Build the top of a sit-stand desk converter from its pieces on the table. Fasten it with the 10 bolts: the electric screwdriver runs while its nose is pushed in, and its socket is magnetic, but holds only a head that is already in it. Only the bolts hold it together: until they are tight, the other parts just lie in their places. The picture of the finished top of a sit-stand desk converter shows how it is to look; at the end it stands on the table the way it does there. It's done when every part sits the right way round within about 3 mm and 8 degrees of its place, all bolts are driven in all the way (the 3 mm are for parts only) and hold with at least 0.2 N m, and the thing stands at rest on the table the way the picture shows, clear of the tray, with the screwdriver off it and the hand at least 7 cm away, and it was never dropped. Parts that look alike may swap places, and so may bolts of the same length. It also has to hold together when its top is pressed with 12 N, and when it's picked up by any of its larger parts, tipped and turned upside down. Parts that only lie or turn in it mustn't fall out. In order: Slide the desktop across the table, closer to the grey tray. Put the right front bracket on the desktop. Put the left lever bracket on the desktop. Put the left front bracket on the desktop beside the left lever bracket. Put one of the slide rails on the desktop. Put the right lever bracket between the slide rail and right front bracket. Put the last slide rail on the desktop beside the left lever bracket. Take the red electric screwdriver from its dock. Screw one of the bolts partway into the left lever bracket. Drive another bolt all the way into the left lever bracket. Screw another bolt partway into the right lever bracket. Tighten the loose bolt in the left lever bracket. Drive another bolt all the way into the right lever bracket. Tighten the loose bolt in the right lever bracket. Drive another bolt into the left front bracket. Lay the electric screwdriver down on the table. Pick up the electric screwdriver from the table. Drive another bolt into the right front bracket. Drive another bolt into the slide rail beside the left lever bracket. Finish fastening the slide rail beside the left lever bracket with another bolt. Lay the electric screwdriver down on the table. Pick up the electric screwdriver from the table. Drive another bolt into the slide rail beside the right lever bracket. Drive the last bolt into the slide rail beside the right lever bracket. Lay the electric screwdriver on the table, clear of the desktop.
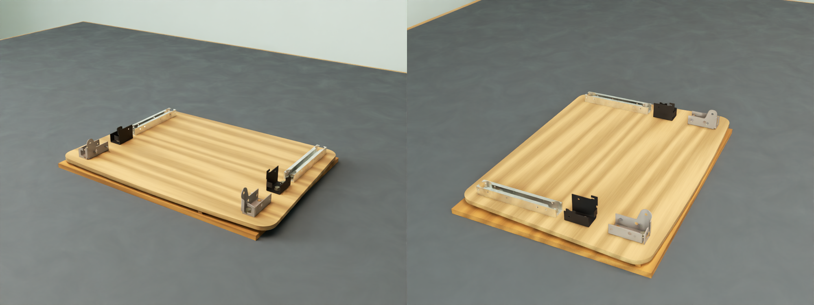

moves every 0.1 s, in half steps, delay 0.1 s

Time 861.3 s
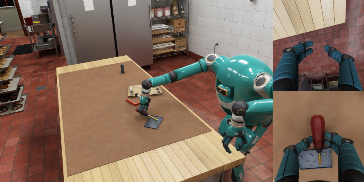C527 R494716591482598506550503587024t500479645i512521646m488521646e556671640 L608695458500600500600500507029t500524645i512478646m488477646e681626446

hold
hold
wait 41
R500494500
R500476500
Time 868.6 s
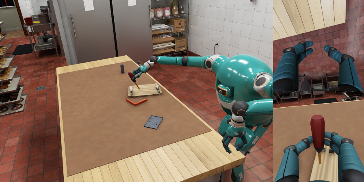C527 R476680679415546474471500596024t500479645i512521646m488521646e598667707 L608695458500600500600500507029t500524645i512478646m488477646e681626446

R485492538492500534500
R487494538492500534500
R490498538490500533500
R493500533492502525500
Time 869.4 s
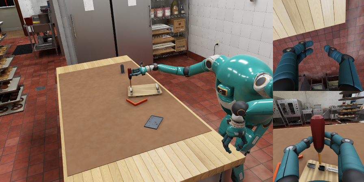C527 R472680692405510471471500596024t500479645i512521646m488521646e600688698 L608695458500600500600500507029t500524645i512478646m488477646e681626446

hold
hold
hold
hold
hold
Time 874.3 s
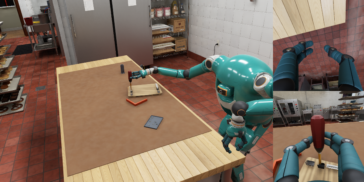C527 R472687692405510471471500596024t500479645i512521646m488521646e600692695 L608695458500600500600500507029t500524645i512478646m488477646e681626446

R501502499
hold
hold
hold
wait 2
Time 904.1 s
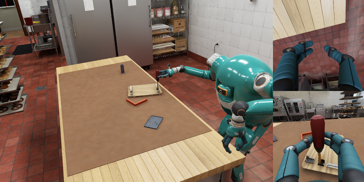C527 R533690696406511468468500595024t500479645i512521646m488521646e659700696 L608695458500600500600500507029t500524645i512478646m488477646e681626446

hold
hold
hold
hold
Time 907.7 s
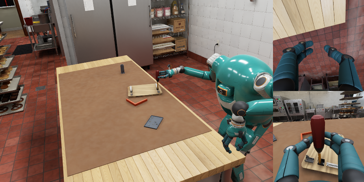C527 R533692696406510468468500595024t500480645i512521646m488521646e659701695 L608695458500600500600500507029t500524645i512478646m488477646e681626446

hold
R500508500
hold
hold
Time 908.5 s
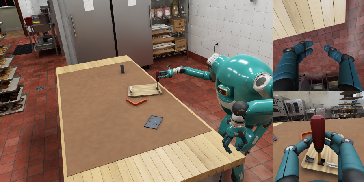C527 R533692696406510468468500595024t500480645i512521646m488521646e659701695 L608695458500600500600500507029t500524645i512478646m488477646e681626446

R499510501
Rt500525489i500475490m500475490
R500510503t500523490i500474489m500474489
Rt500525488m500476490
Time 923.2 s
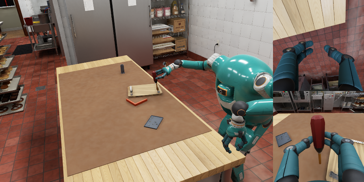C527 R524679658415535461457496590024t500479645i512521646m488521646e639681713 L608695458500600500600500507029t500524645i512478646m488477646e681626446

R481502417510496487500
R483504418510496487500
R485504421510496487500
R488502424510496487500
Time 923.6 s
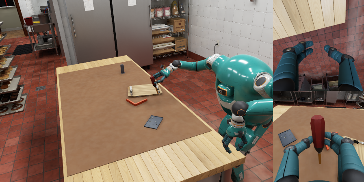C527 R521681640420546461454494588024t500479645i512521646m488521646e619679711 L608695458500600500600500507029t500524645i512478646m488477646e681626446

R488502427510496487500
R488504429510496490500
R488504432510496490500
R488504429510496490500
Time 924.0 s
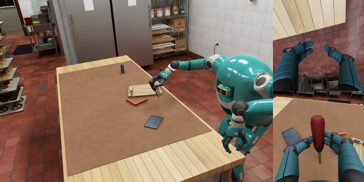C527 R518682625425555463451491587024t500479645i512521646m488521646e600674706 L608695458500600500600500507029t500524645i512478646m488477646e681626446

R490504428511496489500
R488506424511496489500
R487508419513496487500
R485508415514494489500
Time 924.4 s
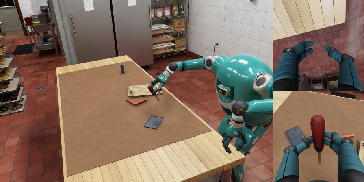C527 R515684608431565467448488585024t500479645i512521646m488521646e581671693 L608695458500600500600500507029t500524645i512478646m488477646e681626446

R485508412514494489500
R487510408515494487500
R485510407515492487500
R483512404517492489500
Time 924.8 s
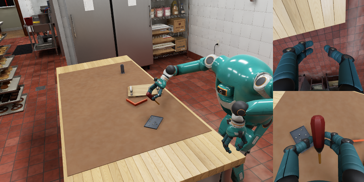C527 R512687589439575472443483580024t500479645i512521646m488521646e565673671 L608695458500600500600500507029t500524645i512478646m488477646e681626446

R481514403518492487500
R484516402518492487500e458482386
R485518404518492487500
R484520402521492487500
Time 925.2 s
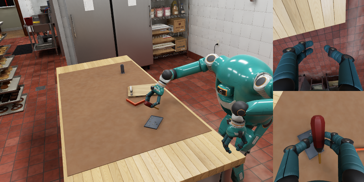C527 R508692568449584481436478574024t500479645i512521646m488521646e556670646 L608695458500600500600500507029t500524645i512478646m488477646e681626446

R483520401523492489500
R483520404521492490500
R483520412518492490500
R481522419517492491500
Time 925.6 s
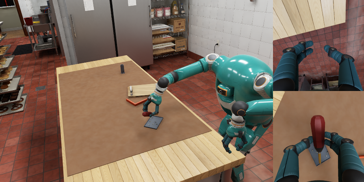C527 R504697547457590493430472566024t500479645i512521646m488521646e555664619 L608695458500600500600500507029t500524645i512478646m488477646e681626446

R483524427516492493500
R486528435514494494500
R488532446511494494500
R491538466506496497500
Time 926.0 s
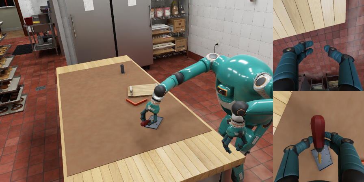C527 R501703533463593501425469559024t500479645i512521646m488521646e563656595 L608695458500600500600500507029t500524645i512478646m488477646e681626446

R494542483503498500500
R496540496
R499528499
R500516500
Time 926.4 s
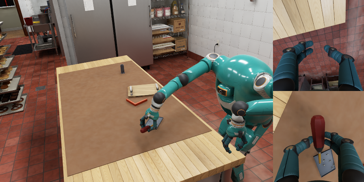C527 R500711531463593502425469558024t500479645i512521646m488521646e566657590 L608695458500600500600500507029t500524645i512478646m488477646e681626446

hold
hold
hold
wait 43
R500488500
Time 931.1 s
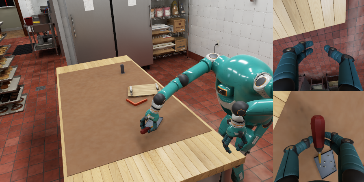C527 R500712531463593502425469558024t500479645i512521646m488521646e567657590 L608695458500600500600500507029t500524645i512478646m488477646e681626446

R500466500
R504450501500488497500
R511444503499470496500e471488544
R518458507499450496500
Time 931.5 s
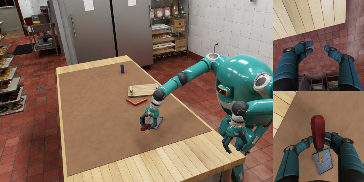C527 R501703531464593498418470549024t500479645i512521646m488521646e563655595 L608695458500600500600500507029t500524645i512478646m488477646e681626446

R528478511499436493500
R538496518499428490500
R544498524500424492500
R548498534501424490500
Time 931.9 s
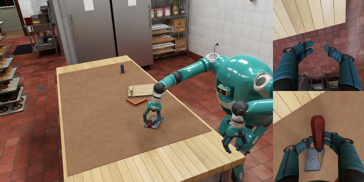C527 R509700534475595481403475502024t500479645i512521646m488521646e557660611 L608695458500600500600500507029t500524645i512478646m488477646e681626446

R553498541503424489500e485514567
R555500549504424490500
R555500558504426493500
R553498566506426491500
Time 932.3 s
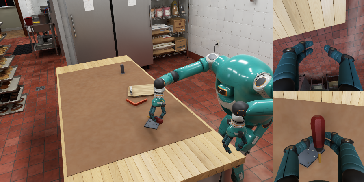C527 R522700545494596474416481449024t500479645i512521646m488521646e554664626 L608695458500600500600500507029t500524645i512478646m488477646e681626446

R550500575507424493500
R548500582507424493500
R543498587508426494500
R534498593510426496500e500486565
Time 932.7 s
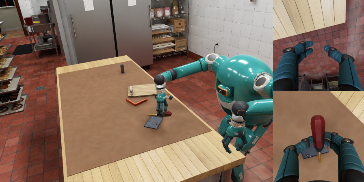C527 R533700562510598481457487411024t500479645i512521646m488521646e554665639 L608695458500600500600500507029t500524645i512478646m488477646e681626446

R527500597508426497500e500468571
R520502599510428499500e500454574
R515500602510428499500e505454569
R506500602508428500500t500521491e510454566
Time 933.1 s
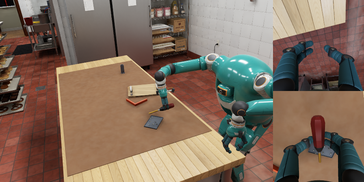C527 R538701584517598496511494401024t500479645i512521646m488521646e555657655 L608695458500600500600500507029t500524645i512478646m488477646e681626446

R499498600508426503500e513454564
R493504595508428503500
R488514589507432504500
R488526567504450504500
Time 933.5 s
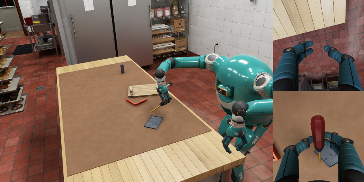C527 R536703606513599510560500420024t500479645i512521646m488521646e558651668 L608695458500600500600500507029t500524645i512478646m488477646e681626446

R496544533504474501500
R500546508503490500500
R500536500
R499518499
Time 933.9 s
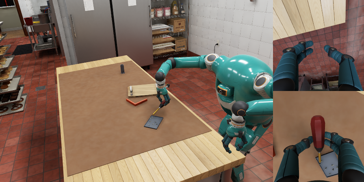C527 R536712610511599513570502428024t500479645i512521646m488521646e560654671 L608695458500600500600500507029t500524645i512478646m488477646e681626446

R500506500
R500500500
hold
hold
hold
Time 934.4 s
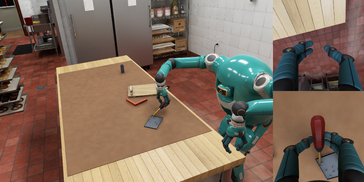C527 R536713610511599513569502428024t500479645i512521646m488521646e560654671 L608695458500600500600500507029t500524645i512478646m488477646e681626446

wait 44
R499498499499500501500
R496500496
R490500493499500501500
R486500489
R484502487497500503500
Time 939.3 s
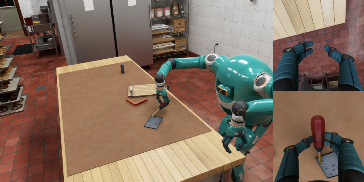C527 R534713608510599512569502428024t500479645i512521646m488521646e559655669 L608695458500600500600500507029t500524645i512478646m488477646e681626446

R486504486497498503500
R486506486499500501500
R491504483499506501500
R500502480500510500500
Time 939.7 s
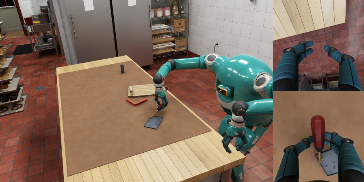C527 R531714605509599510568501427024t500479645i512521646m488521646e558656667 L608695458500600500600500507029t500524645i512478646m488477646e681626446

R506502477500514500500
R508502477500516500500
R508502477500516500500
R506502477500514500500
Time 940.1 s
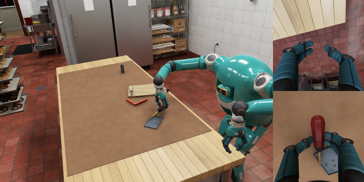C527 R533715600510599509560501420024t500479645i512521646m488521646e557658663 L608695458500600500600500507029t500524645i512478646m488477646e681626446

R500502477499508501500
R496500476499504501500
R493498479m500482493
R490498479
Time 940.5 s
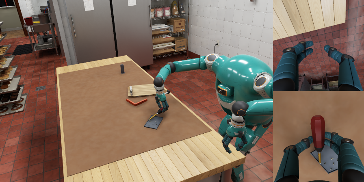C527 R532716595510599508556501417024t500479645i512521646m488521646e556659659 L608695458500600500600500507029t500524645i512478646m488477646e681626446

R490498479e493494476
R491496477
R490492479
R490492482
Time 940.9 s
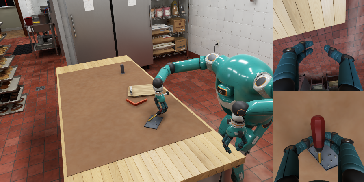C527 R530715591510599509556501417024t500479645i512521646m488521646e554658654 L608695458500600500600500507029t500524645i512478646m488477646e681626446

R490494479
R491498477
R493504479
R491506480
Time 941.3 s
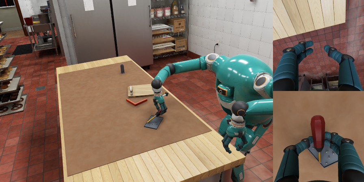C527 R528715586510599509556501417024t500479645i512521646m488521646e554658648 L608695458500600500600500507029t500524645i512478646m488477646e681626446

R490502479
R491498477
R493498479
R494500483
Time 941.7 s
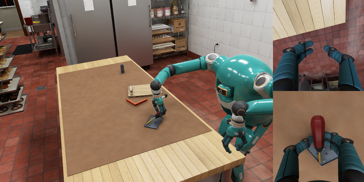C527 R526716581510599509556501417024t500479645i512521646m488521646e553659643 L608695458500600500600500507029t500524645i512478646m488477646e681626446

R497498489500500500500
R500498492
hold
hold
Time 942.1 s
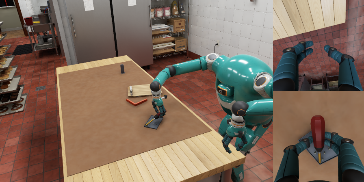C527 R525716579510599509556501417024t500479645i512521646m488521646e553659641 L608695458500600500600500507029t500524645i512478646m488477646e681626446

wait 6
R499498499
hold
R497500497
hold
